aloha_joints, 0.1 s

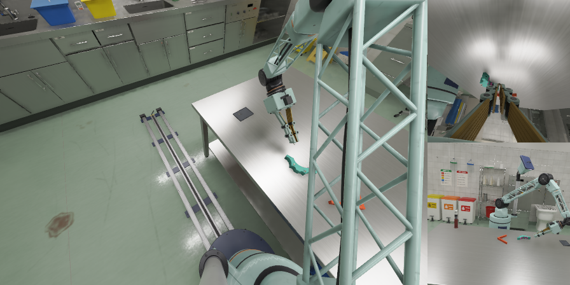R joints -33 52 94 -26 85 163, 620 198 78, -34 -75 -57, 91 -42 0, 6. Torso joints 8. Base. Head 38 56. Camera 36 254 666, 44 35 -83, 62 -79 0
[-0.569, 0.914, 1.642, -0.462, 1.484, 2.838, 0.03, 0.008, 0.000, 0.000, 0.000, 0.666, 0.974]

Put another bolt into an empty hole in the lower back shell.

[-0.567, 0.914, 1.641, -0.460, 1.484, 2.836, 0.03, 0.008, -0.005, -0.016, 0.023, 0.666, 0.974]
